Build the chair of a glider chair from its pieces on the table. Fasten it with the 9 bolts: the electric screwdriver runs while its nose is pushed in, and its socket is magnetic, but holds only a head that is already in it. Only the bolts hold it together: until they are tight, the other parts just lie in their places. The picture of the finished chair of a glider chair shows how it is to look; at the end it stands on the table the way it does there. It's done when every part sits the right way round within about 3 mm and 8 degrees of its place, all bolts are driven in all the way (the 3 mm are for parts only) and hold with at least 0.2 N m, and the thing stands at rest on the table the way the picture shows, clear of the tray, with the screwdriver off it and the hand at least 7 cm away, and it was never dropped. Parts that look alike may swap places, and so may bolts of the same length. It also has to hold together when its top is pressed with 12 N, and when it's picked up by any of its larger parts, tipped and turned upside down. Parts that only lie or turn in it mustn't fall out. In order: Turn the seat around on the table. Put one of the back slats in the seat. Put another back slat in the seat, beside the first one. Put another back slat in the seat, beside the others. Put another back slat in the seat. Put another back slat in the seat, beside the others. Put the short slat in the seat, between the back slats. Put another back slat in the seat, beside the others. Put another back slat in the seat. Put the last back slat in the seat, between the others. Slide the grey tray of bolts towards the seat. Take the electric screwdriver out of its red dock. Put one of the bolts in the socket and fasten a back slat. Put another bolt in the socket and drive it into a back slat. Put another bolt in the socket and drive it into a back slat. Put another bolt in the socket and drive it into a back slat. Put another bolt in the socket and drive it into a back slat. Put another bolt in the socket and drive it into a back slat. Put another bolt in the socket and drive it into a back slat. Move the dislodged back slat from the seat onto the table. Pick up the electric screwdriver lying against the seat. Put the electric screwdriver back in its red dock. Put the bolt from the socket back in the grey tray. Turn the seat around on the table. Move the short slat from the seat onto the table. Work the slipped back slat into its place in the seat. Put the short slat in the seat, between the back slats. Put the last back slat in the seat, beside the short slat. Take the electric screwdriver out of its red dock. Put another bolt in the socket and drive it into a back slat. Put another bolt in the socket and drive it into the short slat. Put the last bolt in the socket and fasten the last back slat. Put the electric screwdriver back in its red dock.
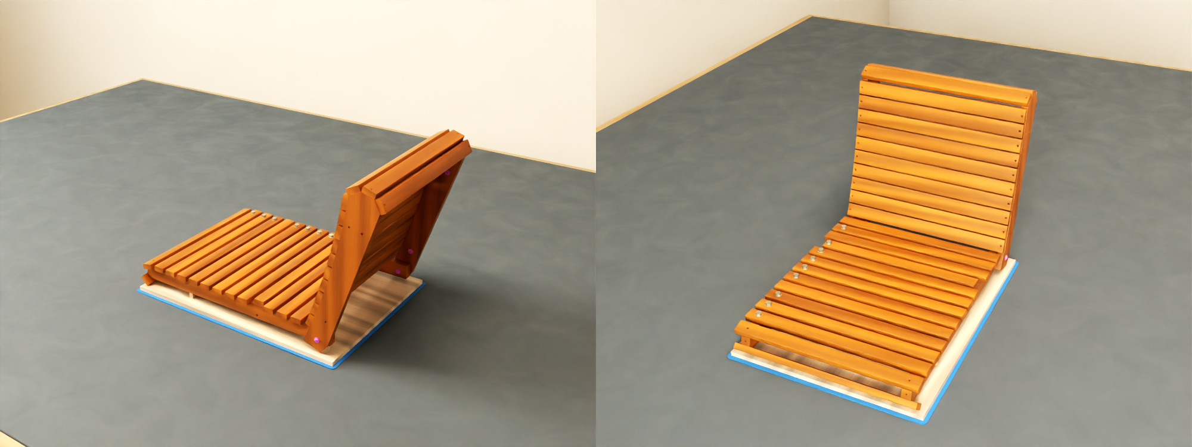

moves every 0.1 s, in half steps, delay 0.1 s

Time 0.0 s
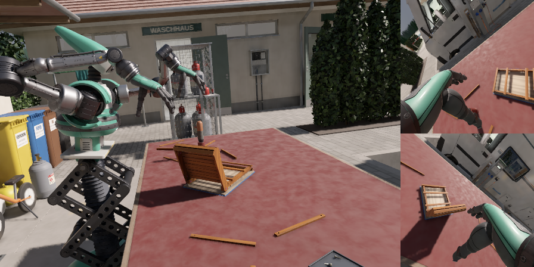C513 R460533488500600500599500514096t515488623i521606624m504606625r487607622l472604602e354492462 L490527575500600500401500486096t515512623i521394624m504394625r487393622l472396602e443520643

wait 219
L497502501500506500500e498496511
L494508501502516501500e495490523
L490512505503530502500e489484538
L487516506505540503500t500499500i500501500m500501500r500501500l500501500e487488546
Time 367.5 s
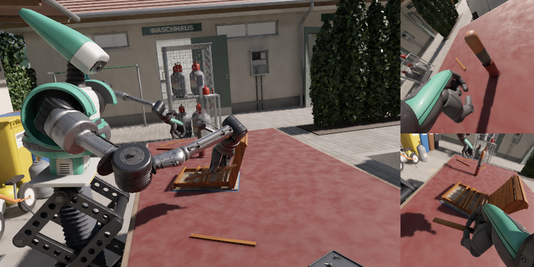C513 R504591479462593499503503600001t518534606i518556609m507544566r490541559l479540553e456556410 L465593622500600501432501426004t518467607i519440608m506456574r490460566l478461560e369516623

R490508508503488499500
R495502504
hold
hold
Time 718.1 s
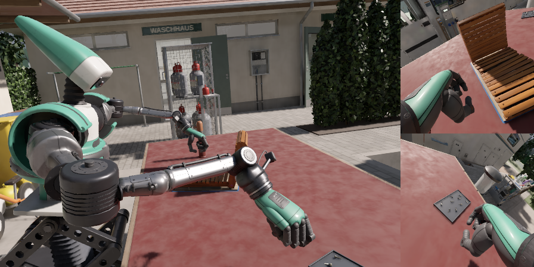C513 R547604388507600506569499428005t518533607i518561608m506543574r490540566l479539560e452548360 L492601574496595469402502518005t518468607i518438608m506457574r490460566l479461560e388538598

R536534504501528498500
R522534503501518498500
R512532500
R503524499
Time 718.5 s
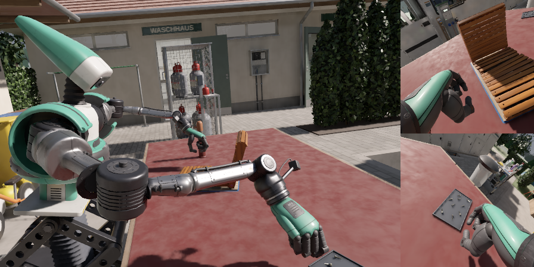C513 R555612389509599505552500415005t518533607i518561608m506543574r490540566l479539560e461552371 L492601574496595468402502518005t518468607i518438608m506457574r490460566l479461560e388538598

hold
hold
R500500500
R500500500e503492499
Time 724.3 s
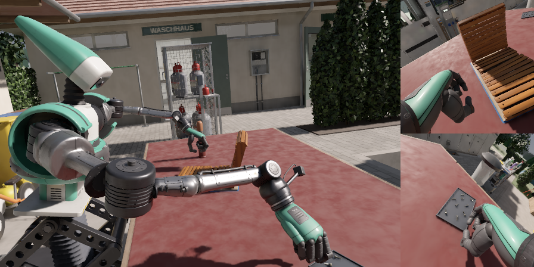C513 R558615390509599505552500414005t518533607i518561608m506543574r490540566l479539560e463553374 L492601574496595468402502518005t518468607i518438608m506457574r490460566l479461560e388538598

R514512507
R506516502
R500520500
R499516497
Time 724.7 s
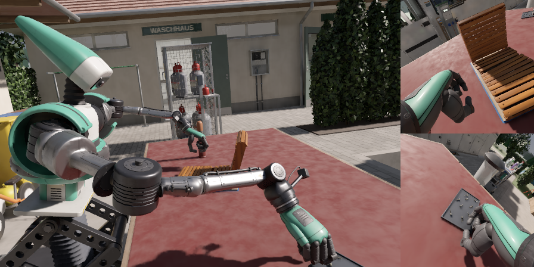C513 R561618391509599505552500414005t518533607i518561608m506543574r490540566l479539560e465554377 L492601574496595468402502518005t518468607i518438608m506457574r490460566l479461560e388538598

R498510499
hold
hold
hold
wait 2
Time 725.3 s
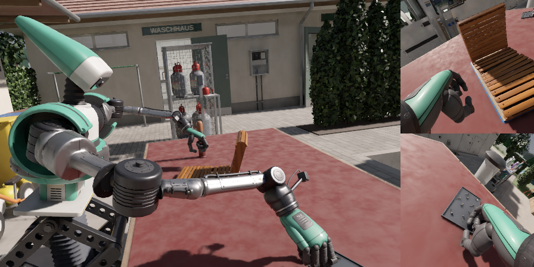C513 R561620391509599505552500414005t518533607i518561608m506543574r490540566l479539560e465555378 L492601574496595468402502518005t518468607i518438608m506457574r490460566l479461560e388538598

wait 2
R500500500
R500502500
R500506500
R500508500
R500506500
R501504503
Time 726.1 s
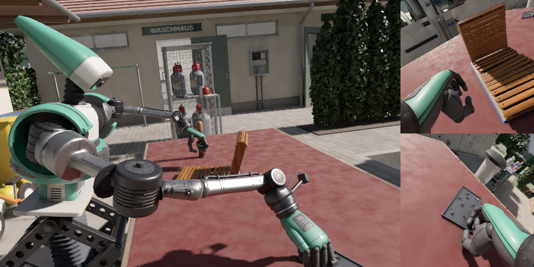C513 R561621391509599505552500414005t518533607i518561608m506543574r490540566l479539560e465556378 L492601574496595468402502518005t518468607i518438608m506457574r490460566l479461560e388538598

R499504502
R500504500
R500500500
hold
hold
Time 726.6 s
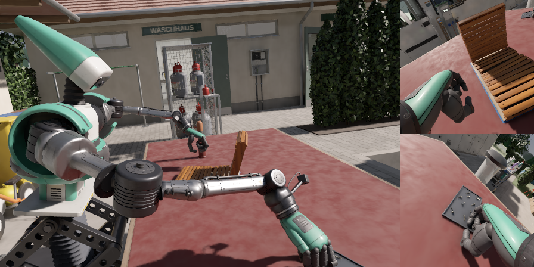C513 R561622391509599505552500414004t518533607i518561608m506543574r490540566l479539560e465556378 L492601574496595468402502518005t518468607i518438608m506457574r490460566l479461560e388538598

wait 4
R500498500
Rt500502500i500499500
Rt500505500i501495500
hold
Ri501495500
R500498500i500495500
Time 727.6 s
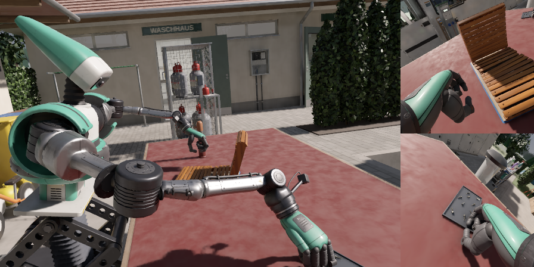C513 R561621391509599505552500414000t518536607i519557608m506543574r490540566l479539560e465556378 L492601574496595468402502518005t518468607i518438608m506457574r490460566l479461560e388538598

Ri500495500
Rt500502500
Rt500504500
Rt500504500i500500499
Rt500501498i500497498
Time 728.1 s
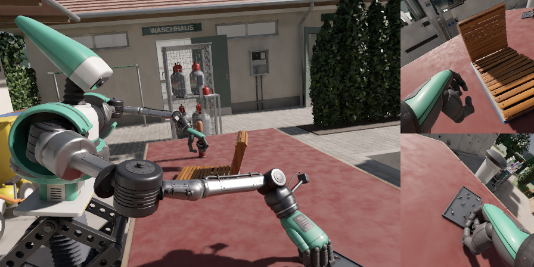C513 R561621391509599505552500414000t517539607i519553609m506543574r490540566l479539560e465556378 L492601574496595468402502518005t518468607i518438608m506457574r490460566l479461560e388538598

Rt501503497i501495497m500501498r500500498l500500498
Ri501494497m500500497r500500497
Rt501505497i501494497m500500497l501500497
Rm500500497r500500497
Rt501506497i502493497m500500497r500500497l501501498
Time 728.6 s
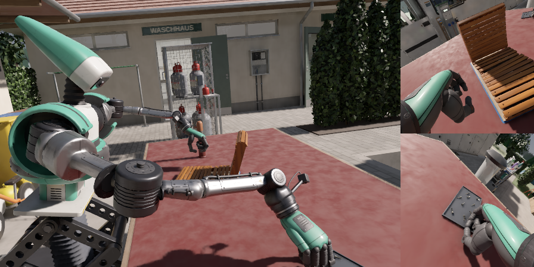C513 R561621391509599505552500414000t518538606i519552608m506543571r490540563l479539557e465556378 L492601574496595468402502518005t518468607i518438608m506457574r490460566l479461560e388538598

Rt501507496i502493496m500500497l500501498
Rt501508496m500500497r500501498
R499500502i499492495r500501498l500501498
R498498503t500509495i499491494m500501498
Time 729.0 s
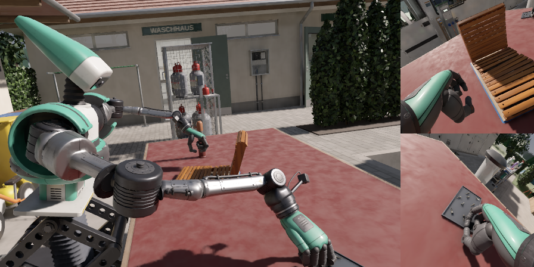C513 R561621391509599505551500414000t518538607i522552609m506544567r490541561l479540555e465556378 L492601574496595468402502518005t518468607i518438608m506457574r490460566l479461560e388538598

R495498504t500510495m500501498r499501498l500501498
R490498508t501510494i501490493m500501498r499501498
R483498511i502489493m500500498l500501498
R478500515t502511493m500500498r500501498
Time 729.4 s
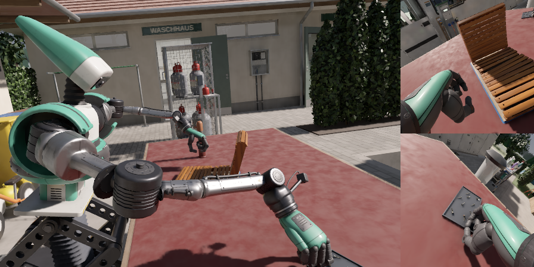C513 R560621392509599505552500414000t517539607i519553609m506545565r490542558l478541553e465556378 L492601574496595468402502518005t518468607i518438608m506457574r490460566l479461560e388538598

R475500520
R473500523i502488492r500501498l500500499
R471500526500500500500
R468498527i502488492
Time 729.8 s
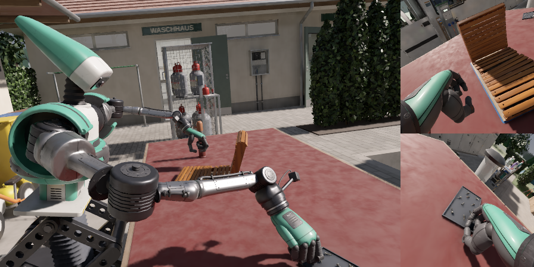C513 R556621395509599505552500414000t518540607i520553609m506545563r490542556l478542551e463556376 L492601574496595468402502518005t518468607i518438608m506457574r490460566l479461560e388538598

R464498529m500501499
R461498530
R460498531500500500500
R459500533
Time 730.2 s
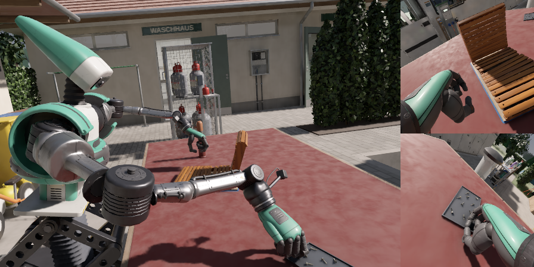C513 R549621401510599505552499414000t518540607i519553609m506545563r490543556l478542551e461557373 L492601574496595468402502518005t518468607i518438608m506457574r490460566l479461560e388538598

R459500538
R455500535
R454500537t502510494e496498495
R454500537
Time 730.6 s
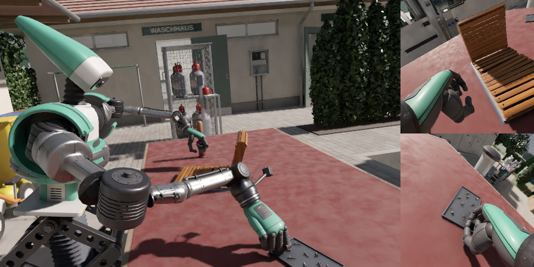C513 R540621408510599505552499414000t518540607i519553609m506546563r490543556l478542551e460557371 L492601574496595468402502518005t518468607i518438608m506457574r490460566l479461560e388538598

R453500539
R453500539
R454500541
R455502540
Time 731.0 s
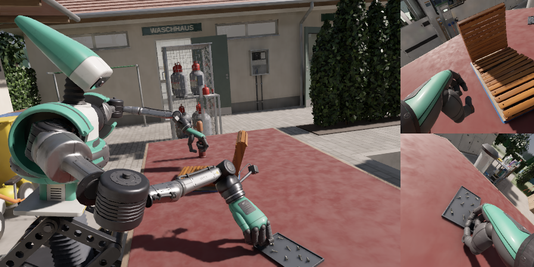C513 R532621415510599505552499414000t518540607i519553609m506546563r490543556l478542551e459558370 L492601574496595468402502518005t518468607i518438608m506457574r490460566l479461560e388538598

R455502540
R454500537
R453500539
R457500536e506502509
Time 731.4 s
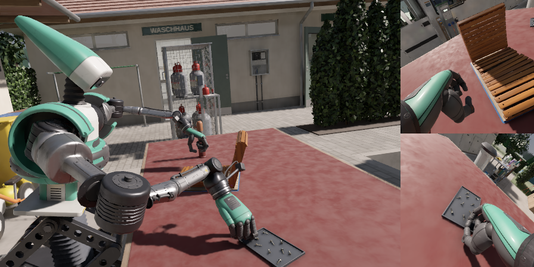C513 R523621423510599505552499414000t518540607i519553609m506546563r490543556l478542551e459560371 L492601574496595468402502518005t518468607i518438608m506457574r490460566l479461560e388538598

R458500535
R462498532
R463498531
R467498529
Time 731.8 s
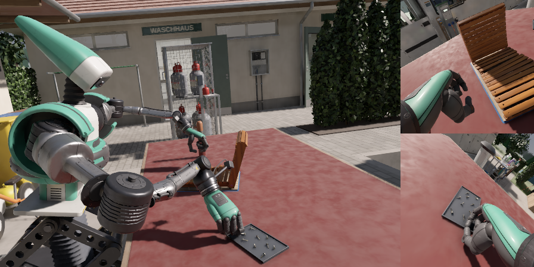C513 R515621430510599505552499414000t518539607i519553609m506546563r490543556l478542551e460560373 L492601574496595468402502518005t518468607i518438608m506457574r490460566l479461560e388538598

R469498525
R473498523
R477498521
R480498516
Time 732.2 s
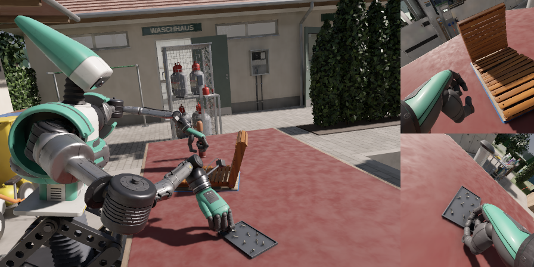C513 R509621434510599505552500414000t518539607i519553609m506546563r490543556l478542551e460562375 L492601574496595468402502518005t518468607i518438608m506457574r490460566l479461560e388538598

R484498513
R489500510
R493500507
hold
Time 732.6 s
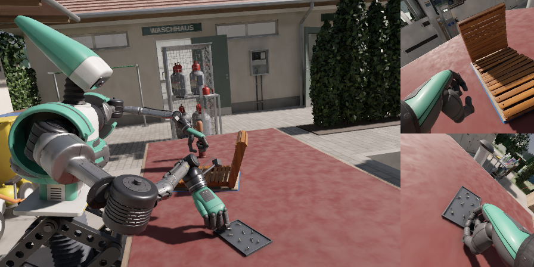C513 R507621437510599505552499414000t518540607i519553609m506546563r490543556l478542551e461563376 L492601574496595468402502518005t518468607i518438608m506457574r490460566l479461560e388538598

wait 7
Ri502488491
Rt501505497i501493496
Rt500500501i500499500
Rt500499500i500501500
Rt500498500i500502500
R499500502t500497500i500502500
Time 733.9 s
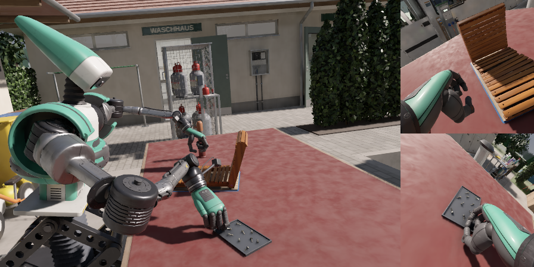C513 R506621437510599505552500414000t518539607i519554609m506546563r490543556l478542551e461564376 L492601574496595468402502518005t518468607i518438608m506457574r490460566l479461560e388538598

Rt500496500i500503500
Rt500494500i499508499m500499504r500500503l501498502
Rt500496500m500499506r500499504l501497503
Ri499504499r500498507l500498505
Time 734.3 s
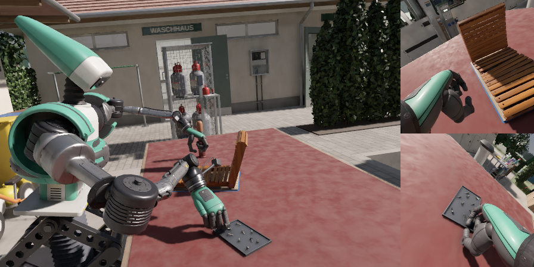C513 R506621437510599505552500414003t518534607i519560608m506545565r490542557l478541552e461564377 L492601574496595468402502518005t518468607i518438608m506457574r490460566l479461560e388538598

Ri499500500m500500506l500499504
R498494499m500500505r500500504
R498488499m500499505r500500502l501500502
R500476500r500500502
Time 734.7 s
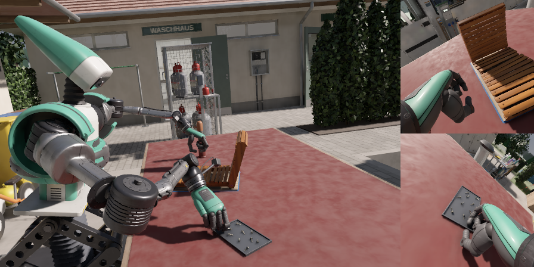C513 R506620437510599505552500414005t518533607i518562608m506544572r490541563l478539557e461564377 L492601574496595468402502518005t518468607i518438608m506457574r490460566l479461560e388538598

R500464500l500500502
R500456500r500500502l500500502e508480495
R500454500
R500462500
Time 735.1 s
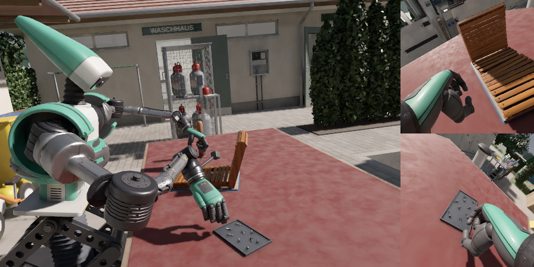C513 R506613437510599505552499414005t518533607i518562608m506543574r490541566l479539559e462561376 L492601574496595468402502518005t518468607i518438608m506457574r490460566l479461560e388538598

hold
hold
Rr500499500
hold
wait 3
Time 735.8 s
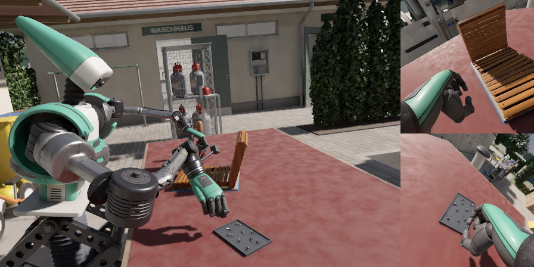C513 R506610437510599505552500414005t518533607i518562608m506543574r490540566l479539559e462560376 L492601574496595468402502518005t518468607i518438608m506457574r490460566l479461560e388538598

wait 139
Le498508499
Re500498500
Le498508499
Re497492501
Le498514499
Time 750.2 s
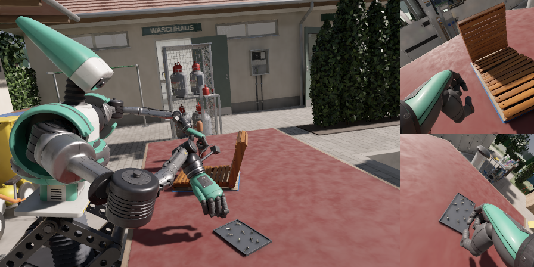C513 R506609437510599505552499414005t518533607i518562608m506543574r490540566l479539559e463559376 L492601574496595468402502518005t518468607i518438608m506457574r490460566l479461560e388539598

Re497492501
Le498520499
Re497488501 Le495518497
Re497498501 Le495538497
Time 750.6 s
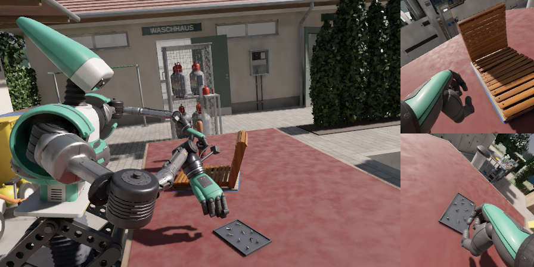C513 R507609437510599506552499414005t518533607i518562608m506543574r490540566l479539559e463560375 L492600574497595468402503518005t518468607i518438608m506457574r490460566l479461560e388539598

Re492482502 Le492540495
R498500499e491490503 Le492566490
Re489494502 Le489600483
Re489496502 Le488618478
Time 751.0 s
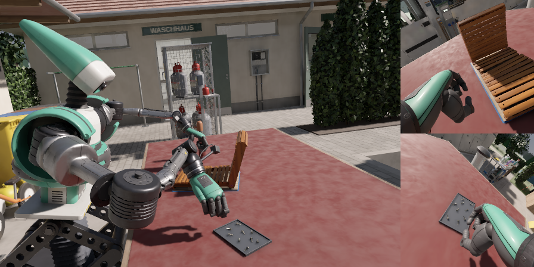C513 R506610437510599505552500414005t518533607i518562608m506543574r490540566l479539559e464560375 L492601574496595468402502518005t518468607i518438608m506457574r490460566l479461560e388541598

Re488496504 Le488622478
Re488496504 Le488622478
Re488496504 Le488622478
Re488496504 Le488622478
Re488496504 Le488622478
Re488496504 Le488622478
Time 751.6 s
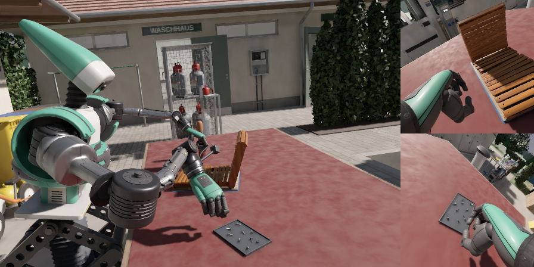C513 R506610437510599505552500414005t518533607i518562608m506543574r490540566l479539559e464560375 L492601574496595468402502518005t518468607i518438608m506457574r490460566l479461560e388541598

Re488496504 Le488622478
Re488496504 Le488622478
Re488496504 Le488622478
Re488496504 Le488622478
L500498500
R499494497 L502486501
R501486496e503484495 L502468504498498499500
R503480488500496500500e500470486 L505448510495494497500
R504480479499492502500 L510434518491490496500
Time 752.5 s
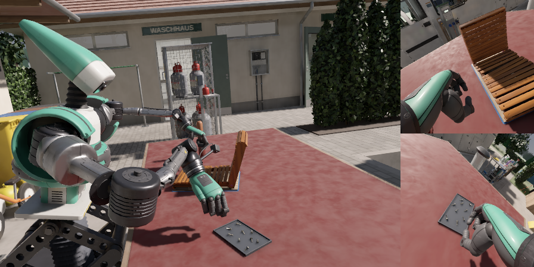C513 R506608436510599505552500414005t518533607i518562608m506543574r490540566l479539559e464559375 L492597574497595468401502517005t518468607i518438608m506457574r490460566l479461560e387541598

R506482468497488501500 L517418528487486494500
R507484459496486502500 L523408534483482493500
R510482452496484502500 L524404544478476490500
R512478448498482503500 L524406551474474488500
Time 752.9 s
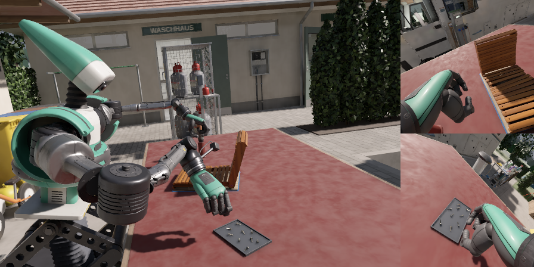C513 R508605430508600504559499419005t518533607i518562608m506543574r490540566l479539559e461554369 L496581580505591459400508506005t518468607i518438608m506457574r490460566l479461560e386540598

R513476444498482503500 L520412561470472487500
R511478443498480503500 L519416565467470485500
R510480444496482502500e455472459 L516424575463468483500
R511480447496482502500 L513432583459466483500
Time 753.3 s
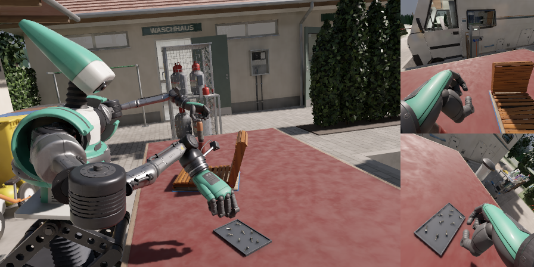C513 R510601419505600503569499428005t518533607i518562608m506543574r490540566l479539559e453550360 L501563592523579443403516483005t518468607i518438608m506457574r490460566l479461560e385540598

R510480452496484502500 L506444593455464480500
R508484455498484503500 L500460598453462481500
R507484459499486502500 L490480603451462480500e482518498
R507484464499488502500 L484498602449464479500
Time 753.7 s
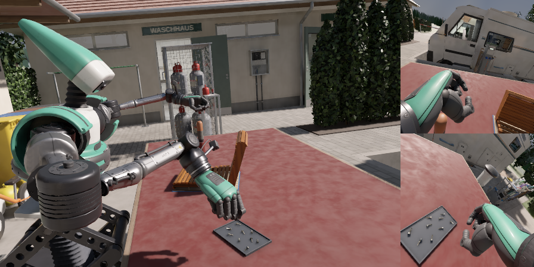C513 R512597409503600502577499436005t518533607i518562608m506543574r490540566l479539559e444545353 L503551610547554431413518455005t518468607i518438608m506457574r490460566l479461560e383540598

R506490473499490502500 L480514585459470483500
R505488482 L483518563471478486500
R504494486499496502500 L481524547479484489500
R503496488497496501500 L484524542479486489500
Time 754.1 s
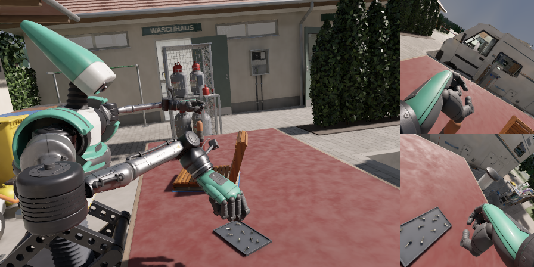C513 R513595404502600501580499441005t518533607i518562608m506543574r490540566l479539559e439545350 L500553625565530430425513435005t518468607i518438608m506457574r490460566l479461560e381543597

R504496486498496499500 L483530544476486489500
R503494485500494500500 L483544541475484491500
R503492485499494502500 L485534526483488493500
R500494488 L495516508
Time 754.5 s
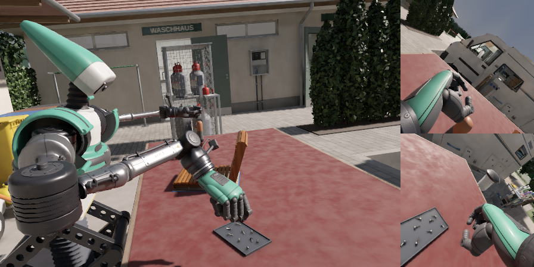C513 R513594401501600500583499444005t518533607i518562608m506543574r490540566l479539559e437544349 L497559634574514434433506426005t518468607i518438608m506457574r490460566l479461560e380552596

L500500500
hold
hold
hold
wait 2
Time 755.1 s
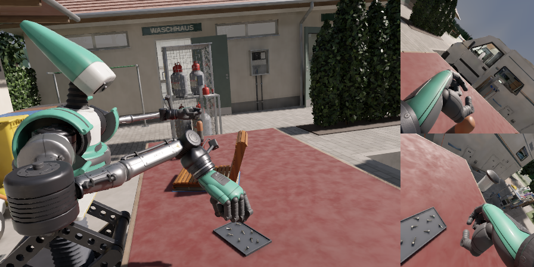C513 R513593400501600500583499444005t518533607i518562608m506543574r490540566l479539559e436544348 L497560635574513434433506426005t518468607i518438608m506457574r490460566l479461560e379555596

hold
hold
hold
hold
hold
R500500500
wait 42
L498496503
L496492507503500499500
L493486510504498501500
L491480513504498501500
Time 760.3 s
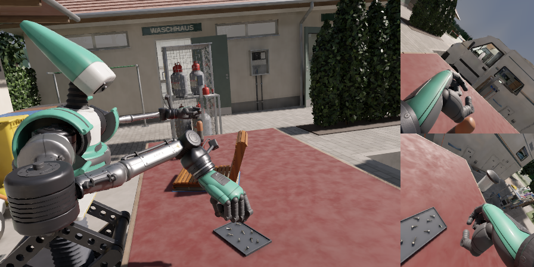C513 R514593400501600500583499444005t518533607i518562608m506543574r490540566l479539559e436544349 L497559635575513435434507426005t518468607i518438608m506457574r490460566l479461560e379555596

L489474517504498501500e497484501
L488468518507498500500
L487464520509496501500e498476503
L489462521511496502500
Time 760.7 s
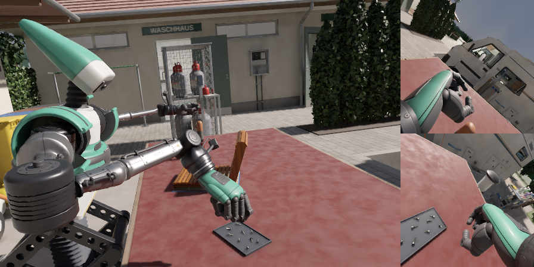C513 R514593400501600500583499444005t518533607i518562608m506543574r490540566l479539559e436543349 L495554639576516437435510425005t518468607i518438608m506457574r490460566l479461560e379552596

L491452521512498500500e501472506
L495450518512498500500
L498448513512500500500e507472504
L502438511510500499500
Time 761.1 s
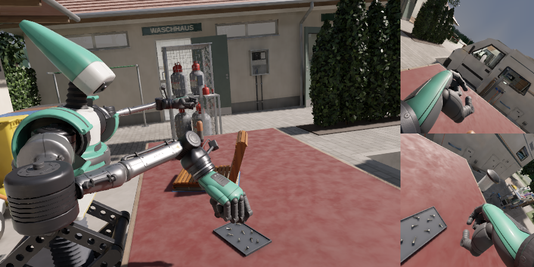C513 R513594400501600500583499444005t518533607i518562608m506543574r490540566l479539559e436544349 L493546643577522440436515424005t518468607i518438608m506457574r490460566l479461560e379547597

L504442505512500500500e512468503
Re500504500 L509446501510502499500
L515444495510504499500e519472503
Re498508499 L522456493507504500500
